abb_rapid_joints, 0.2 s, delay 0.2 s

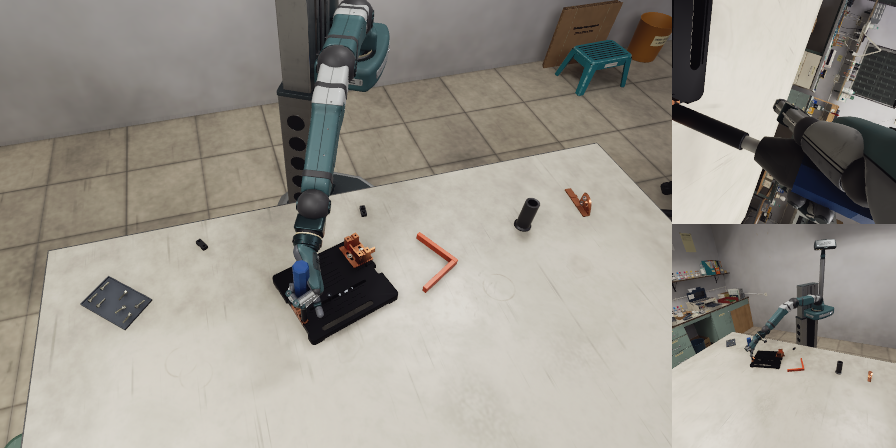R joints 85 76 46 -10 -73, 114 -867 140, -51 -73 -46, 82 -57 0, 0, tips 66 96 78, 21 34 82, 4 31 72. Torso joints 636. Base. Camera 351 -1351 1047, -16 63 -76, 97 25 0
MoveAbsJ [84.6,76.1,45.6,-10.2,-72.9], vmax, fine, tool0;
g_MoveTo 0.0;
Set_thumb [66.4,95.8,78.4];
Set_index [20.6,34.0,82.0];
Set_middle [4.4,30.8,72.0];
Set_torso [636.0];
Set_base [0.0,0.0,0.0];

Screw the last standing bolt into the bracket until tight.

MoveAbsJ [84.7,76.8,44.9,-9.9,-72.8], vmax, fine, tool0;
Set_thumb [63.6,95.6,80.2];
Set_index [21.9,34.7,71.5];
Set_middle [5.6,34.1,61.7];
